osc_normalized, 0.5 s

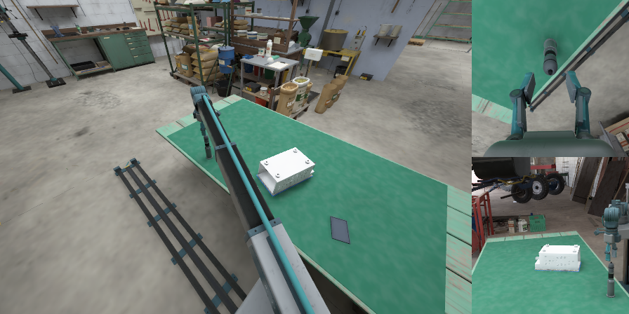R 450 903 234, 0 -1 -100, -77 -64 0, 50. Base. Head 44 46. Camera 13 226 811, 50 48 -72, 69 -72 0

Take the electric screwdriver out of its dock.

[-0.003, 0.005, -0.209, 0.000, 0.000, 0.000, 0.03, 0.000, 0.000, 0.000, 0.000, 0.000]
